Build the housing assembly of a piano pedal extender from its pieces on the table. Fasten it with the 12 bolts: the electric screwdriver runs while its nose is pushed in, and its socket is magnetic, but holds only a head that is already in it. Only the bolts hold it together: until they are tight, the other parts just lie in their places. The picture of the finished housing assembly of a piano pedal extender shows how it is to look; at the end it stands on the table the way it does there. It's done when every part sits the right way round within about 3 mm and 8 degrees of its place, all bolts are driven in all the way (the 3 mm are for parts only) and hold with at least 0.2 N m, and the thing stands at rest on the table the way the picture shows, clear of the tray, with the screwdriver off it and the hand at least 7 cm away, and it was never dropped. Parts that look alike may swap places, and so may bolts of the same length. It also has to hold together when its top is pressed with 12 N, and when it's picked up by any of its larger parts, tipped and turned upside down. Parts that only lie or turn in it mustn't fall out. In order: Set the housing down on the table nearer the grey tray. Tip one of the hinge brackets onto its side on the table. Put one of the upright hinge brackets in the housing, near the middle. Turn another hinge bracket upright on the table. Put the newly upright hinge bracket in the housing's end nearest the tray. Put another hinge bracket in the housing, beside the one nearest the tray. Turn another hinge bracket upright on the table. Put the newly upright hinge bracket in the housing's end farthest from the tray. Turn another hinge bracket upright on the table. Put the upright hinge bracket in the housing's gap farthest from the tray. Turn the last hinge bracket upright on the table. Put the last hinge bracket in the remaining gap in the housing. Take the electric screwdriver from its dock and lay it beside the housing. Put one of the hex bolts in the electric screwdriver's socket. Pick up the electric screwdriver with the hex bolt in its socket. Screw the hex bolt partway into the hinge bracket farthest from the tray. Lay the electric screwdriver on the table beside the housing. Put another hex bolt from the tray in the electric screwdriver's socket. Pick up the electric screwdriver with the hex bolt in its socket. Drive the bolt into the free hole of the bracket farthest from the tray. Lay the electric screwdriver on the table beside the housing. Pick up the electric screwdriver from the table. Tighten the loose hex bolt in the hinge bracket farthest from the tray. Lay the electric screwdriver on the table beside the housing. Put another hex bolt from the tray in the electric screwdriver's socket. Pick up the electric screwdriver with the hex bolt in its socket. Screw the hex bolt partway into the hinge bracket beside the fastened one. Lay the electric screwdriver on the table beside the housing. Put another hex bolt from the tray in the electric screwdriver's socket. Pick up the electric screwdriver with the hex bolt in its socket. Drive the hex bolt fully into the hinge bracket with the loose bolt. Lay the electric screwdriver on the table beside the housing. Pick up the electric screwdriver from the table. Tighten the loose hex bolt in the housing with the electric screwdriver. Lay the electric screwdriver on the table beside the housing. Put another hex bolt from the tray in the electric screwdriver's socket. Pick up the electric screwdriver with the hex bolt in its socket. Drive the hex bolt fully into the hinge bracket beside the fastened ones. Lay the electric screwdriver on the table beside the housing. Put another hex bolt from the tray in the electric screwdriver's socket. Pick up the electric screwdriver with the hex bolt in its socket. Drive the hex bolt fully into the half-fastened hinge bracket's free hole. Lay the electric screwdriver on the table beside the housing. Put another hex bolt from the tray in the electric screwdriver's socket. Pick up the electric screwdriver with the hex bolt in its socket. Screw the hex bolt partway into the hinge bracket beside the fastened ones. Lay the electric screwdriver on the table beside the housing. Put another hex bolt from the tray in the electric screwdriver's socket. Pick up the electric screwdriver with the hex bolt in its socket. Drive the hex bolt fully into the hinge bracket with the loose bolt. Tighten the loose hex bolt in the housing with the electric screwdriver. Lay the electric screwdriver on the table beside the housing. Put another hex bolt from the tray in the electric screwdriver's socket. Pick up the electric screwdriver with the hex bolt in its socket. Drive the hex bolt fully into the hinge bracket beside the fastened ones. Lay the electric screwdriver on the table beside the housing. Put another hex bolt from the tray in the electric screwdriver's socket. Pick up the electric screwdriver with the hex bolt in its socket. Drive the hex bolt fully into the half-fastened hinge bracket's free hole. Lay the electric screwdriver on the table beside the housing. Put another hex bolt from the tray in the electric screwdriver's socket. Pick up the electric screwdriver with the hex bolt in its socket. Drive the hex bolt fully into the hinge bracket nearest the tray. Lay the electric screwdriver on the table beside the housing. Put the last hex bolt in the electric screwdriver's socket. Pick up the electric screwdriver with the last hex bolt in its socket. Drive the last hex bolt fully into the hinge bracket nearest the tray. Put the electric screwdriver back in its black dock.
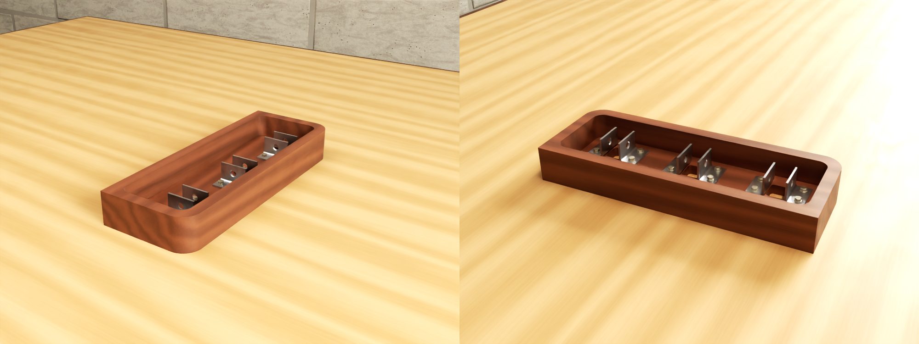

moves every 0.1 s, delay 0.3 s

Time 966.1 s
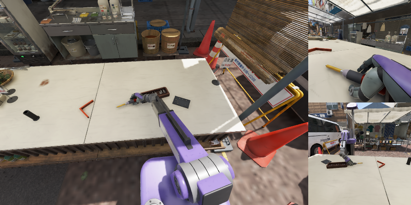C554 R449720412437577487450472582044t521517621i521577623m504576623r487577620l473578607e503680376 E495554

Rt495514498i500491499m500495499
Rt497511498i500493499m500495499r500493500l500495500
Rt499508498i500493499m500495499r500492500l500494500
Rt499508498i500493499m500496500r499491500
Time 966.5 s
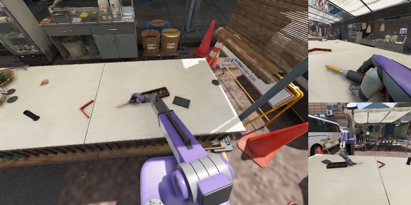C554 R449720413437576488450472582034t519523621i521571623m504573622r488575620l473574608e503680376 E495554

Rt499509498i500492499m500497500l500496500
Rm500497500r499491499
Rt500510498i500491499r500490499l500497500
Rm500497500
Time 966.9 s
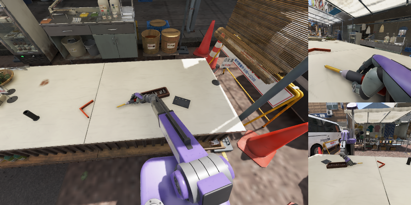C554 R449720413436576490451470582025t517528620i521568623m504567621r488573620l473568608e503681376 E495554

Rt500511497i500491498r500489499l500498500
Rt500512497i499490498m500496500r500488498l500498500
Rm500496499
hold
Ri500490498
hold
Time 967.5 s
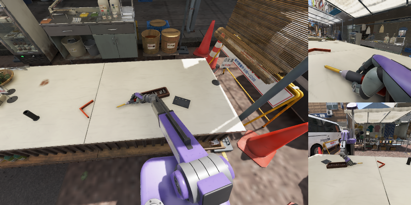C554 R449720413436576490451470582024t517527621i521567623m504565622r488572621l473564608e503680376 E495554

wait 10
Rt500507498i500495499m500498499r500494499
Rt500501500i500499500m500499500r500499500l500499500
Rt500499500i500501500m500501500r500501500l500501500
Rr500501500l500501500
Rt499498500i500501500m500501500r500501500l500502500
Rm500501500r500502500
Rt499493501i500504500m500505500r500505500l500504500
Rt498491501i500506499m500507500r499505499l499507500
Rt497489501l499508500
R499503499t497487502i500502500r498502498l499509499
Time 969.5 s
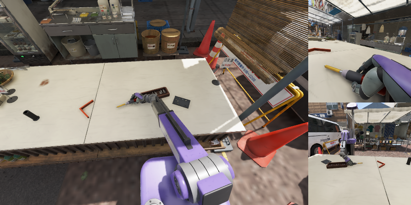C554 R449720413436576490451470582026t517527621i521570623m504567623r489573621l474566608e503681376 E495554

Rt496484502i500501500m500503500r499500499
Rt496479502i500504500m500506500r500503499l499507499
Rt496473502i500507500m500508500r500505500l500507498
Rt495472502l500506499
